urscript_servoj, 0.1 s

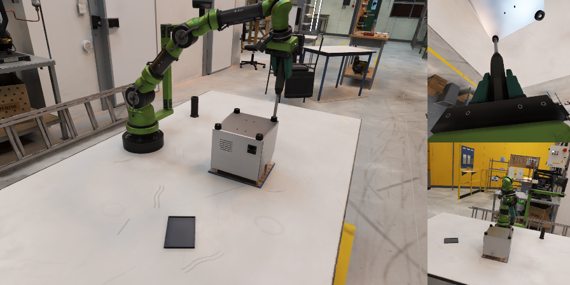R joints -4 35 10 42 -128 -116 157, 509 146 354, 9 35 -93, -97 26 0, 33. Camera 752 -830 563, -40 80 -45, 88 47 5
servoj([-0.0669, 0.6056, 0.1737, 0.7257, -2.2385, -2.0204, 2.7412])
rq_move(164)

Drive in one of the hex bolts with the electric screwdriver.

servoj([-0.0680, 0.6106, 0.1742, 0.7197, -2.2360, -2.0290, 2.7479])
rq_move(254)
